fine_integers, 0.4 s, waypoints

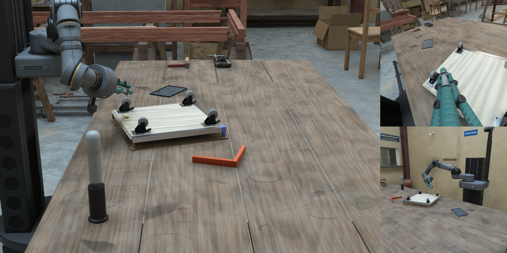R 390 -313 138, 41 82 -39, 85 -20 49, 9. Base. Camera 601 -2161 649, 0 94 -33, 100 0 -1
39029,-31267,13837,-16116,-17651,-15321,912,0,0,0

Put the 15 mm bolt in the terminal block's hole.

38778,-31591,9254,-16265,-17153,-15419,816,-1,11,0
